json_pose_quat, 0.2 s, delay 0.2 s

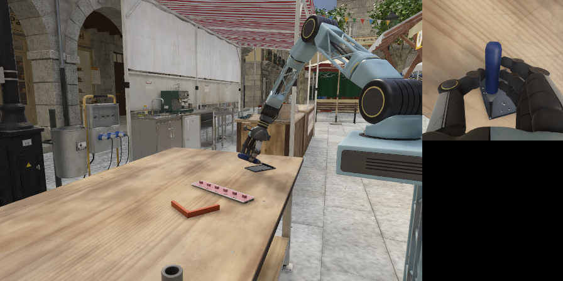R 682 -383 834, 28 26 -92, 68 -73 0, 25, tips 0 -26 175, 30 23 178, 0 23 178, -30 23 177. Base. Camera 81 1012 1177, 51 -84 -16, -85 -52 0
{"arm": {"position": [0.682, -0.383, 0.834], "rotation": [0.073, -0.912, -0.361, -0.182], "gripper": 0.025, "thumb": [0.000, -0.026, 0.175], "index": [0.030, 0.023, 0.178], "middle": [0.000, 0.023, 0.178], "ring": [-0.030, 0.023, 0.177]}, "base": [0.000, 0.000, 0.000]}

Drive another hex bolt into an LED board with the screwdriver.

{"arm": {"position": [0.693, -0.370, 0.844], "rotation": [0.074, -0.912, -0.358, -0.184], "gripper": 0.010, "thumb": [0.000, -0.002, 0.166], "index": [0.030, 0.010, 0.173], "middle": [0.000, 0.010, 0.173], "ring": [-0.030, 0.010, 0.173]}}
